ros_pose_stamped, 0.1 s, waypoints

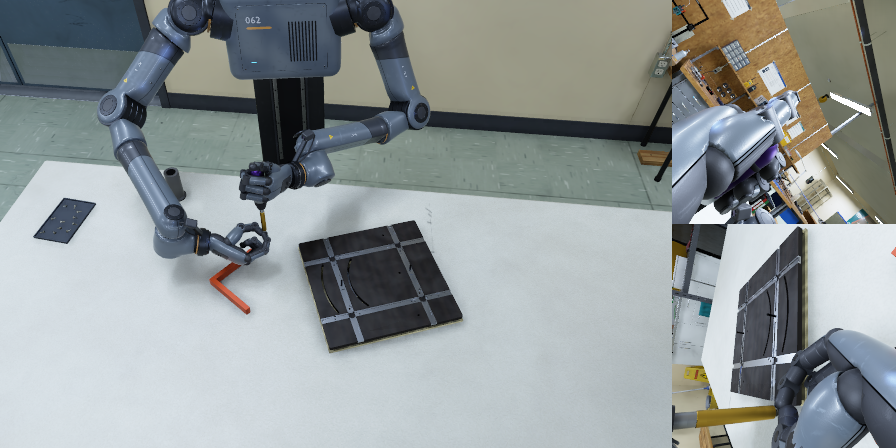R 490 -63 91, -58 81 6, 65 51 -57, 0, tips 17 41 107, 24 50 108, 6 44 68, -13 41 61. L 479 -118 275, -5 -97 25, -98 1 -17, 0, tips 68 -95 79, 25 -47 84, 6 -39 75, -13 -40 74. Base. Camera 1411 43 1087, -69 5 -73, 7 100 0
right_pose: {position: {x: 0.4895, y: -0.0627, z: 0.0915}, orientation: {x: -0.480, y: -0.488, z: -0.123, w: 0.718}}
right_gripper: {position: 0.0000}
right_thumb: {thumb_x: 0.0166, thumb_y: 0.0406, thumb_z: 0.1068}
right_index: {index_x: 0.0242, index_y: 0.0496, index_z: 0.1083}
right_middle: {middle_x: 0.0056, middle_y: 0.0437, middle_z: 0.0682}
right_ring: {ring_x: -0.0133, ring_y: 0.0414, ring_z: 0.0606}
left_pose: {position: {x: 0.4789, y: -0.1181, z: 0.2748}, orientation: {x: 0.380, y: -0.482, z: 0.592, w: 0.522}}
left_gripper: {position: 0.0000}
left_thumb: {thumb_x: 0.0682, thumb_y: -0.0945, thumb_z: 0.0791}
left_index: {index_x: 0.0246, index_y: -0.0469, index_z: 0.0841}
left_middle: {middle_x: 0.0056, middle_y: -0.0386, middle_z: 0.0750}
left_ring: {ring_x: -0.0129, ring_y: -0.0398, ring_z: 0.0737}
base: {forward: 0.0000, left: 0.0000, turn_left: 0.000}

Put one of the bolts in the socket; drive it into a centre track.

right_pose: {position: {x: 0.4899, y: -0.0622, z: 0.0915}, orientation: {x: -0.480, y: -0.488, z: -0.123, w: 0.718}}
right_thumb: {thumb_x: 0.0180, thumb_y: 0.0434, thumb_z: 0.1051}
right_index: {index_x: 0.0243, index_y: 0.0465, index_z: 0.1070}
right_middle: {middle_x: 0.0056, middle_y: 0.0437, middle_z: 0.0681}
right_ring: {ring_x: -0.0132, ring_y: 0.0414, ring_z: 0.0605}
left_pose: {position: {x: 0.4785, y: -0.1191, z: 0.2747}, orientation: {x: 0.381, y: -0.484, z: 0.592, w: 0.521}}
left_thumb: {thumb_x: 0.0672, thumb_y: -0.0953, thumb_z: 0.0793}
left_index: {index_x: 0.0247, index_y: -0.0473, index_z: 0.0821}
left_middle: {middle_x: 0.0056, middle_y: -0.0414, middle_z: 0.0728}
left_ring: {ring_x: -0.0130, ring_y: -0.0405, ring_z: 0.0712}
base: {forward: 0.0000, left: 0.0000, turn_left: 0.001}
